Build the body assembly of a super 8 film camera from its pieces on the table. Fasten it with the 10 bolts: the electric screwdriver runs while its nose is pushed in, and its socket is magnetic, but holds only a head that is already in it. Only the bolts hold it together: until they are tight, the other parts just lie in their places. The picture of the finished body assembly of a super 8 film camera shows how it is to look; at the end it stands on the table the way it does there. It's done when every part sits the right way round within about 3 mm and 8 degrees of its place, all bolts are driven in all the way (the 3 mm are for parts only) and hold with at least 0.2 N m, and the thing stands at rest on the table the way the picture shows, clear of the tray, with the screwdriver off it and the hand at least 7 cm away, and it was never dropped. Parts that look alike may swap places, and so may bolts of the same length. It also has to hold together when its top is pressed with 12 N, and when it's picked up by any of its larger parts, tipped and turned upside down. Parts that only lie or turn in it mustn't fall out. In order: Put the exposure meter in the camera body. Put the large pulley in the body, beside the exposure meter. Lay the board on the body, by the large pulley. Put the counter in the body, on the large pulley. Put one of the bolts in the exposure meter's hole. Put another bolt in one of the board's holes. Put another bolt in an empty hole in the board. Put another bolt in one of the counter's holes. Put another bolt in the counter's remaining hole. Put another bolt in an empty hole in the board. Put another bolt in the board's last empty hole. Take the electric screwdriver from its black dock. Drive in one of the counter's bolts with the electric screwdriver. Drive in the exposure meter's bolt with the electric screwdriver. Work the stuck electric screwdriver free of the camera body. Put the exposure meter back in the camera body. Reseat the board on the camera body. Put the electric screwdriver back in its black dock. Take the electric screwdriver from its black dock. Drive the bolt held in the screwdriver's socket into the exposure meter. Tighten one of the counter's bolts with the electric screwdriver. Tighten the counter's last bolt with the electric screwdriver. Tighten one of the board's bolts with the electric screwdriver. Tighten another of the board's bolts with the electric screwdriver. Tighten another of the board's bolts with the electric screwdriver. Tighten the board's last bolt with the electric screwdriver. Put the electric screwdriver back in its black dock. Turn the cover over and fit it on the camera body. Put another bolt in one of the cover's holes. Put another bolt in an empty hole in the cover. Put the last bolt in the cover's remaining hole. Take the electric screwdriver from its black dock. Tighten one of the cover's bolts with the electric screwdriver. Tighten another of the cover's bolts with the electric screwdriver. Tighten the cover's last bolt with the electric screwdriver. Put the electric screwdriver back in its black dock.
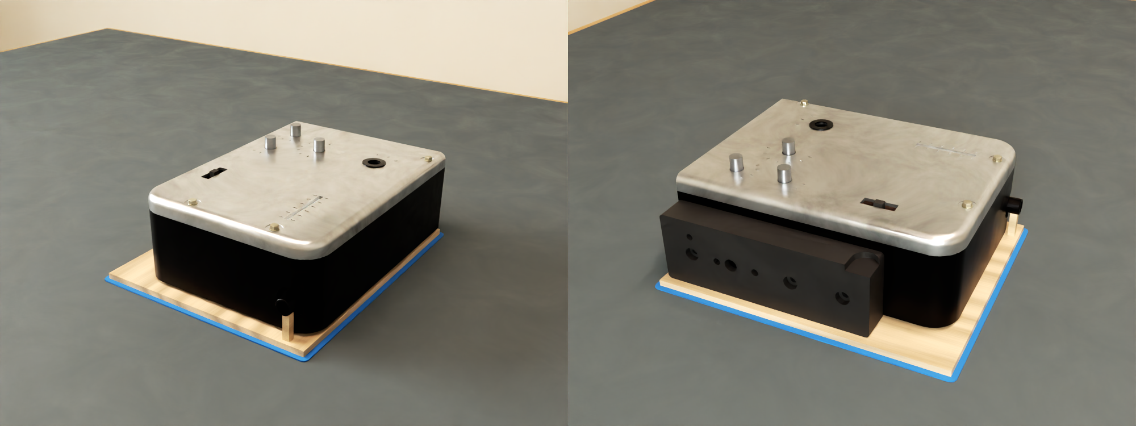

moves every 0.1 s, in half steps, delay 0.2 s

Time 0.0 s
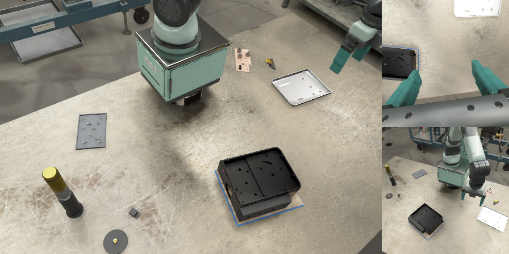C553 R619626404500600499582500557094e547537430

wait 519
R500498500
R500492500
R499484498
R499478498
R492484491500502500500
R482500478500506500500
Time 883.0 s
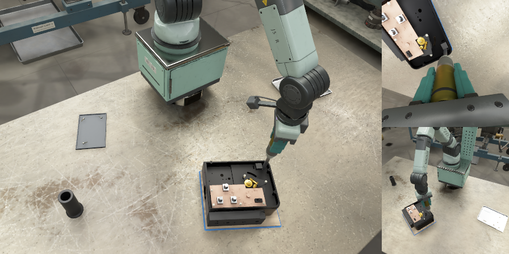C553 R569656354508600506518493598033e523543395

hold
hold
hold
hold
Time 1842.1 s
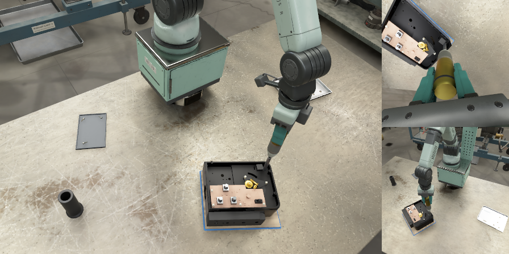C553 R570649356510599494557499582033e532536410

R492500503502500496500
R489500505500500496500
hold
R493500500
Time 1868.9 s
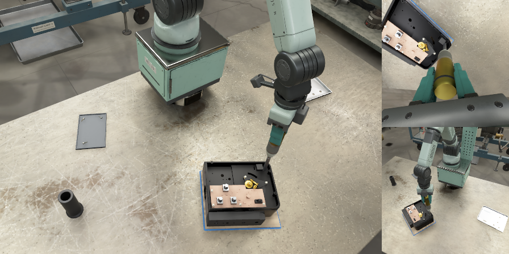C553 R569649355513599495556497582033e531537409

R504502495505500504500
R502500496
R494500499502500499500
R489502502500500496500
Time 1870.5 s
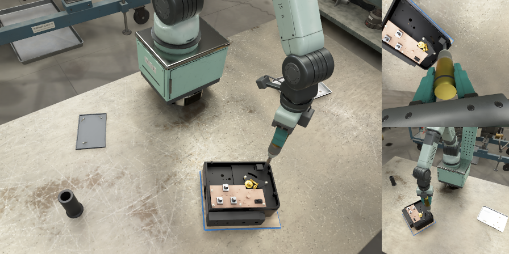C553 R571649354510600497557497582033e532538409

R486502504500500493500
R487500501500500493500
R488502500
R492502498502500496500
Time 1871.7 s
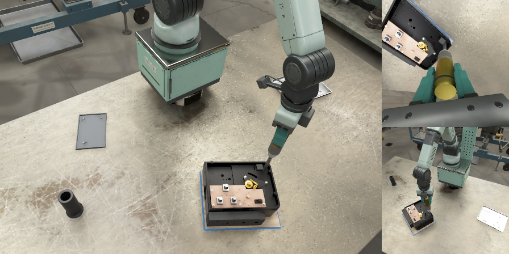C553 R571649355510599497557497582033e532538409

R487502501499500494500
R487502501500500493500
R488502500500500493500
hold
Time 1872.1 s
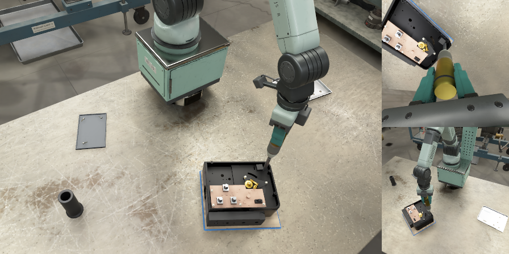C553 R569649355512599496556497583033e530536409

R498502497503500501500
R504502495505500504500
R507502493506500506500
R507502493506502506500
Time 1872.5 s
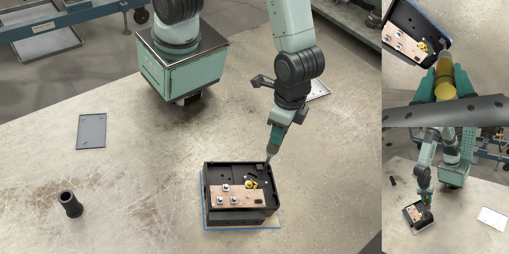C553 R569649355513599495556496583033e529536409

hold
R502502496504500502500
R497502499502500499500
R489502502500500496500
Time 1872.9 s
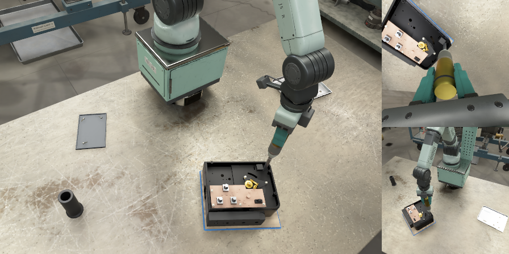C553 R570649355510599497557497582033e532538409

R486500504499500494500
R487500501500500493500
R488502500500500493500
hold
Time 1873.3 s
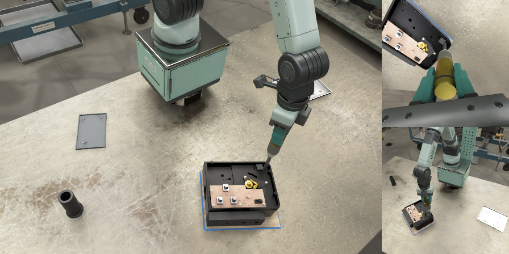C553 R569649356513599495556497582033e529536409

R498502497503500501500
R503502493505500504500
R507502493506500506500
R507502493506500506500
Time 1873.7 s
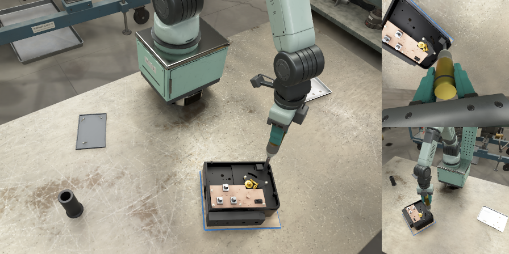C553 R569649355513599495556497583033e530536409

R504500495506500506500
R502500496
R494502499502500499500
R489502502500500496500
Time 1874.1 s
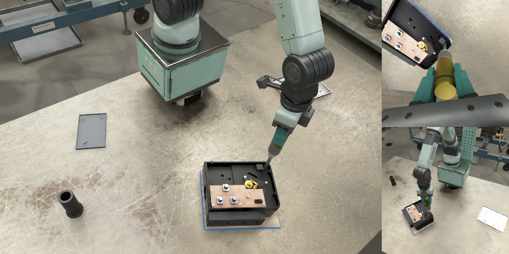C553 R571649355510599497556497583033e532537409

R486502504499500494500
R487502501500500493500
R488502500
R492502498502500496500
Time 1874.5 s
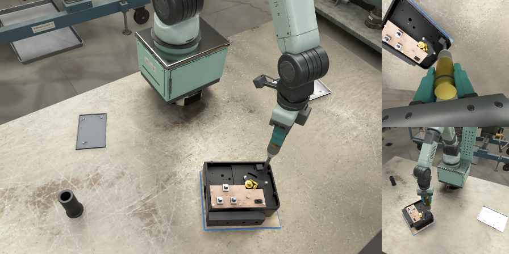C553 R569649355513599495556497583033e530536409

R498502497503500501500
R503502493505500504500
R506502494506502506500
R506502494506502506500
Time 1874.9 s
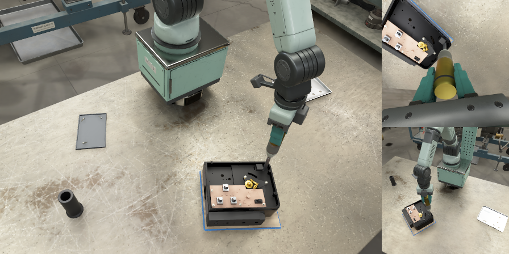C553 R569649355513599495556497583033e529536409

R504502495
R502502496504500502500
R496502498502500499500
R489502502500500496500
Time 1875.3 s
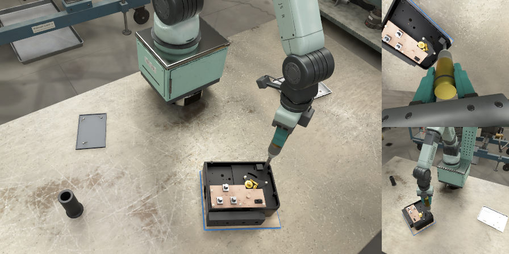C553 R570649355510599497557497582033e532537409

hold
R494502499502500499500
hold
hold
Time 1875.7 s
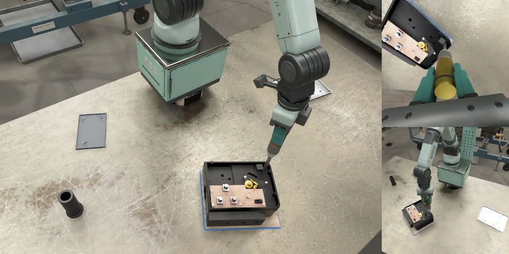C553 R570649355512599496557497582033e530537409

hold
R496502498
hold
hold
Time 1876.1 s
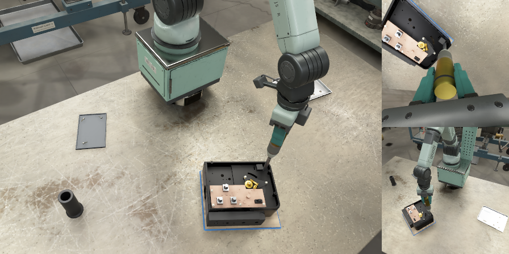C553 R570649355512599495557497582033e530536409

hold
hold
hold
hold
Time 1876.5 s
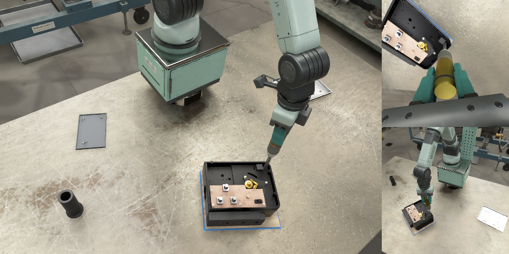C553 R570649355512599496557497582033e530537409

hold
R500502500501500502500
R499500503498500501500
R499500503498500501500
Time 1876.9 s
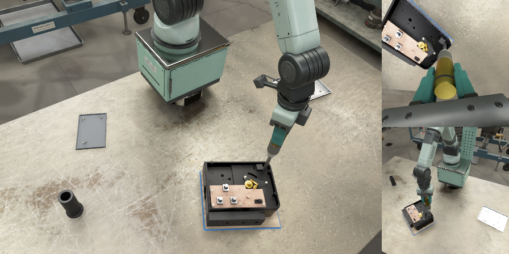C553 R570649355512599496557497582033e531536409

R501500502
R500500500
hold
hold
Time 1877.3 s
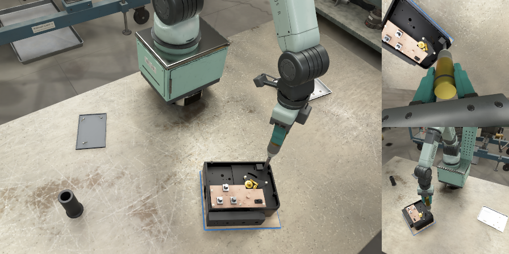C553 R570649356512599494557498582033e531536410

hold
hold
hold
hold
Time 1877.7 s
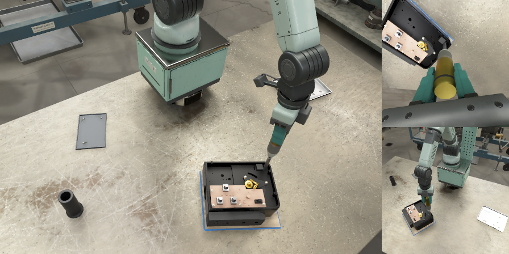C553 R570649356512599494557498582033e530536410

hold
hold
hold
R499500503498500501500
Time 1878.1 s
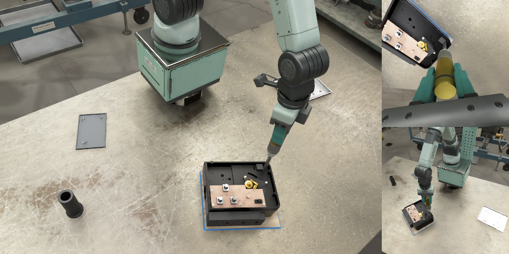C553 R570649356512599494557498582033e530536410

R498500504
R498500504497500499500
R499500503497500499500
hold
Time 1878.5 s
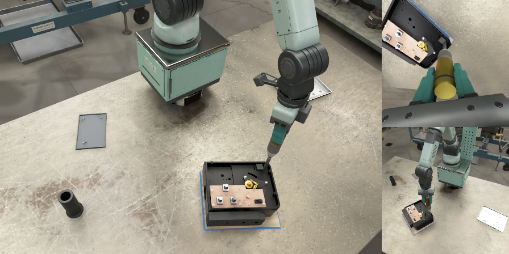C553 R570649356512599493557499582033e530535411

hold
hold
hold
hold
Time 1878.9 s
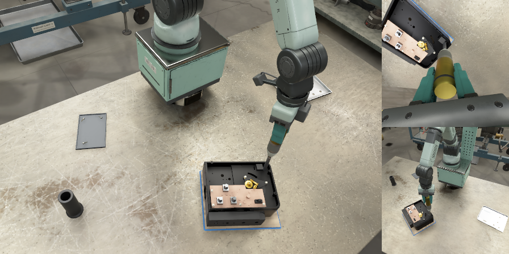C553 R570649356512599492557499582033e530535411

hold
R497500499
hold
hold
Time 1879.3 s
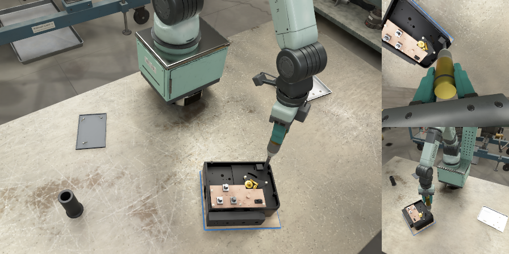C553 R570649356513599492557499582033e530535411

hold
hold
hold
hold
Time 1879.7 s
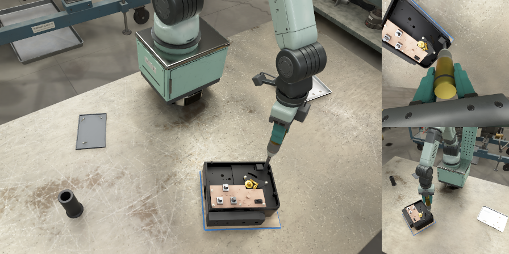C553 R570649356513599492557499582033e530535411

hold
hold
hold
hold
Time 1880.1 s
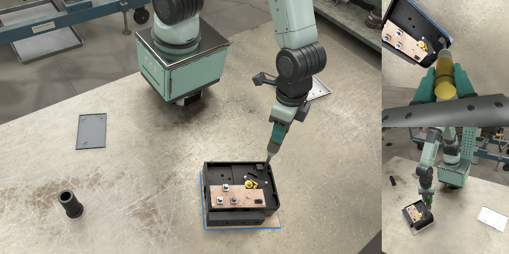C553 R570649357513599492557499582033e530535411

hold
hold
R500500500
hold
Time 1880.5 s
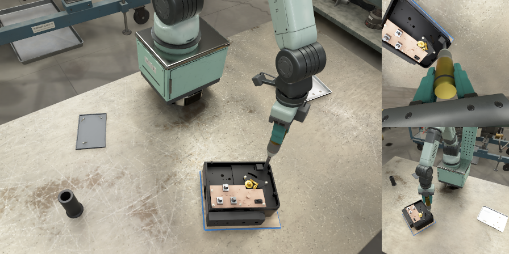C553 R570649356513599492557499582033e530535411

hold
hold
hold
hold
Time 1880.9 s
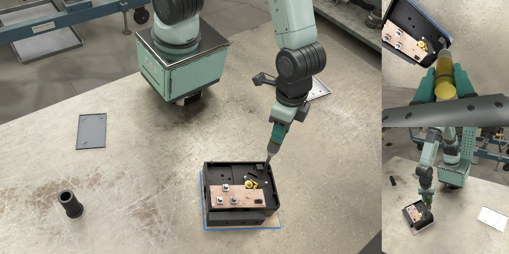C553 R570649356513599492557499582033e530535411

hold
hold
hold
hold
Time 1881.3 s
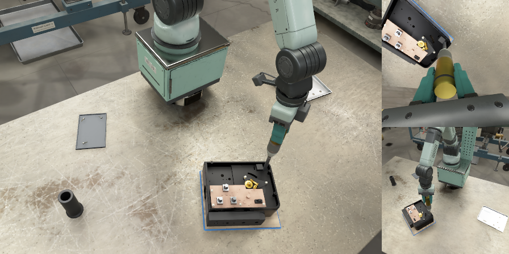C553 R570649356513599492557499582033e530535411

hold
hold
R500502500
R498500501
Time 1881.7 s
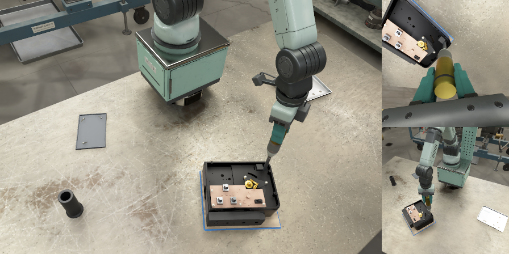C553 R570649356513599492557499582033e530535411

hold
hold
R497502499
R497500499
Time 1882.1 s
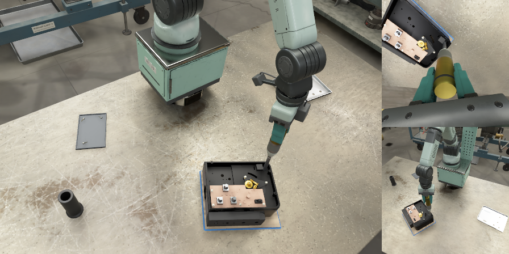C553 R570649356513599492557499582033e530535411

hold
hold
R500500500
hold
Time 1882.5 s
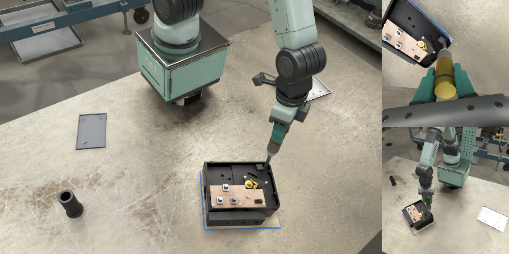C553 R570649356514599492556499583033e530535411

hold
hold
hold
R498502501
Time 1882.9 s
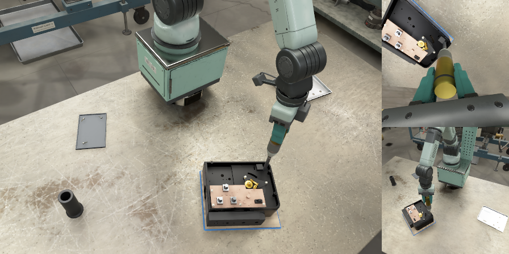C553 R570649356513599492557499582033e530535411

hold
R497500499
R497502499
R498500501
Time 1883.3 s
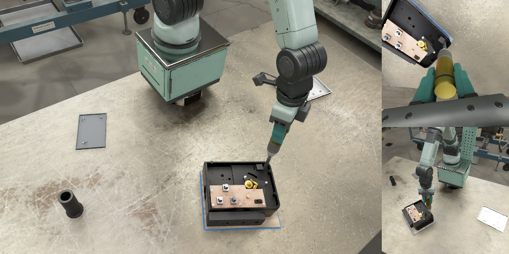C553 R570649356513599492557499582033e530535411

R500502500
R498500501
hold
hold
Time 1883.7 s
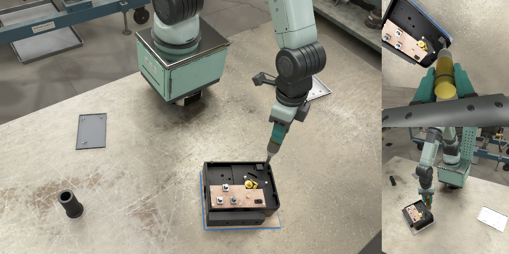C553 R570649356513599492557499582033e530535411

R500502500
hold
hold
hold
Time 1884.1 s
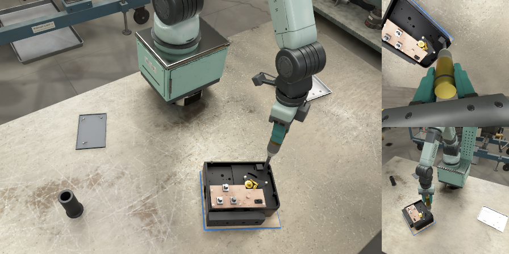C553 R570649356513599492557499582033e530535411

hold
hold
hold
hold
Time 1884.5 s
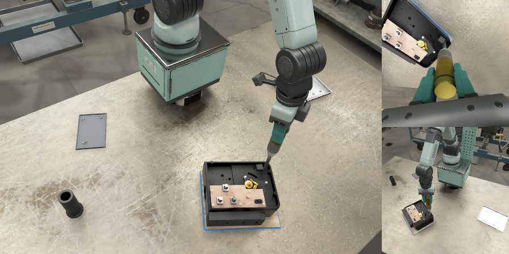C553 R570649356514599492557499582033e530535411

hold
hold
hold
hold
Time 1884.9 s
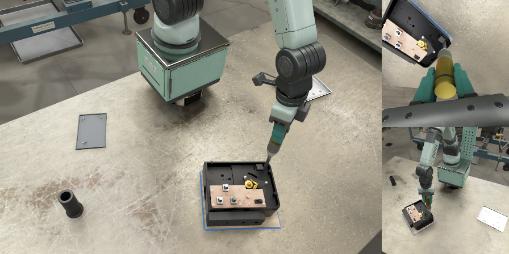C553 R570649356514599491557499582033e530535411

hold
hold
hold
hold
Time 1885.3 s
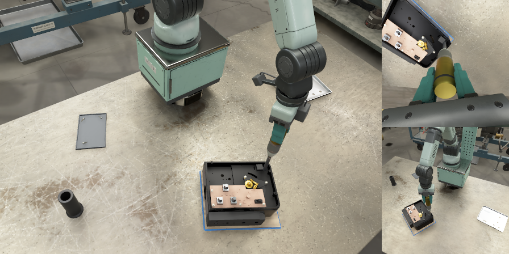C553 R570649356514599492557499582033e530535411

hold
hold
hold
hold
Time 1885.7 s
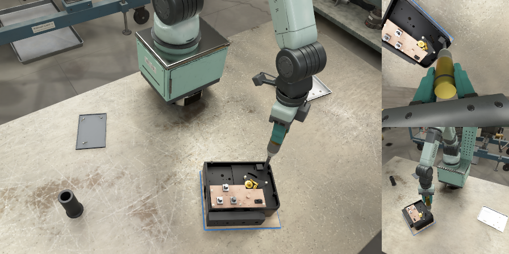C553 R570649356513599492557499582033e530535411

hold
hold
hold
hold
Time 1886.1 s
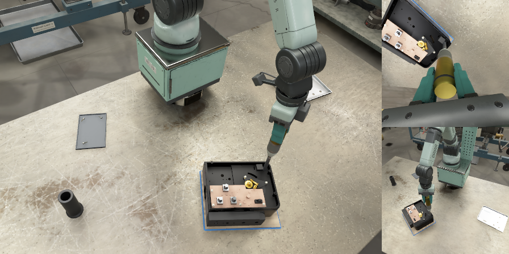C553 R570649357513599492557499582033e530535411

hold
hold
hold
hold
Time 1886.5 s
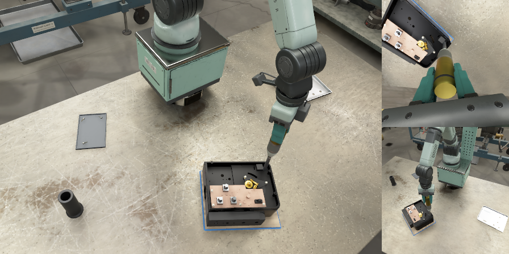C553 R570649356514599492557499582033e530535411

hold
hold
hold
hold
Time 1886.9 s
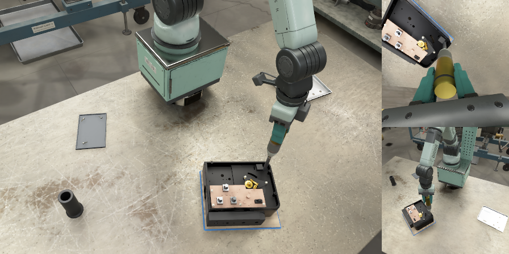C553 R570649356513599492557499582033e530535411

hold
hold
hold
hold
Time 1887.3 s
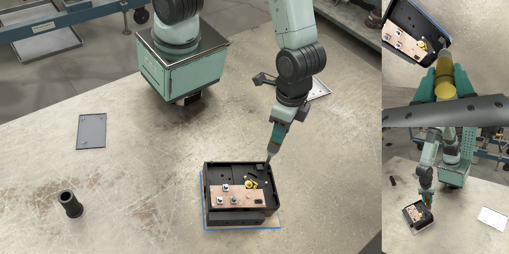C553 R570649356514599492557499582033e530535411

hold
hold
hold
hold
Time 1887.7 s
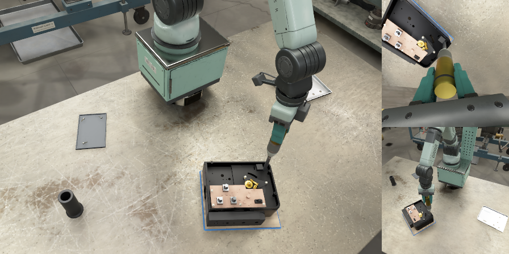C553 R570649356514599492557499582033e530535411

hold
hold
hold
hold
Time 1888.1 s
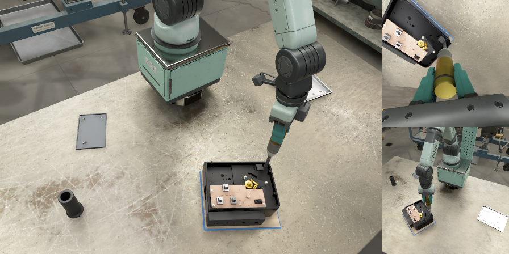C553 R570649356514599491557499582033e530535411

hold
hold
hold
hold
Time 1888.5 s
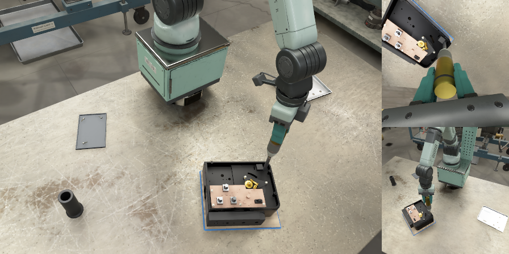C553 R570649356513599492557499582033e530535411

hold
hold
hold
hold
